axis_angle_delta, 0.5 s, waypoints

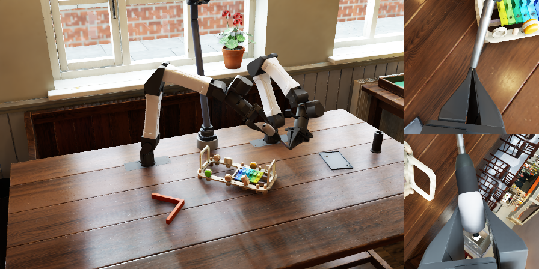R 347 122 218, 74 49 -46, -2 71 71, 34. L 324 242 108, 54 -47 -70, -82 -47 -33, 2. Camera 1708 -642 952, -84 30 -44, 34 94 -1

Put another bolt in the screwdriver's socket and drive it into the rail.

right position: -0.1 0.1 0.0; rotation: 0.16 0.33 0.93 0.1; gripper: 2.4
left position: 0.0 0.0 -0.1; rotation: -0.15 0.48 -0.86 0.2; gripper: 1.7
